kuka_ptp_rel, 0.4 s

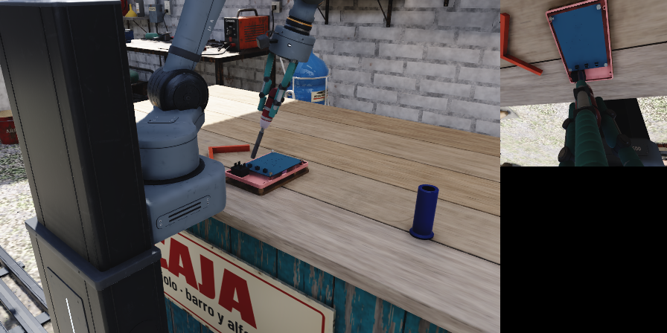R joints -39 56 16 99 -19 96 -79, 448 74 959, -20 24 -95, 47 -82 -31, 30. Torso joints 666. Base. Camera -356 -622 1242, 67 64 -38, 69 -73 -2

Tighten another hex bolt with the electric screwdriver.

PTP_REL {A1 -6.00, A2 7.26, A3 -13.29, A4 9.96, A5 -2.03, A6 -12.01, A7 5.07}
GRIP(0.4)
